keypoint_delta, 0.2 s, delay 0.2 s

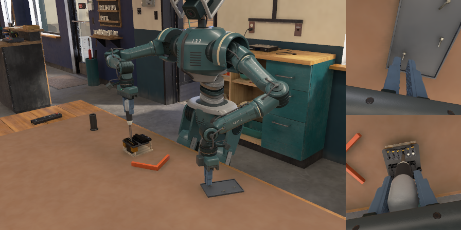R -223 506 1536, 0 100 0, -65 0 76, 35. L 121 691 1183, 0 100 1, 25 1 -97, 11. Base. Camera 722, -1 33 94, 100 3 0

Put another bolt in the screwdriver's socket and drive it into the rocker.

R499507501478499525523499473 L500500500 B500500500
